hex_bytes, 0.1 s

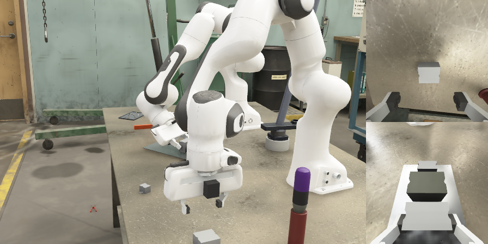R 11 544 1582, 66 58 -47, -58 0 -82, 53. L 58 478 918, 0 100 0, 92 0 39, 80. Camera 1346, 0 27 96, 100 -1 0

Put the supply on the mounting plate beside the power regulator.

7ED80180D80080080074F800800800800800800000
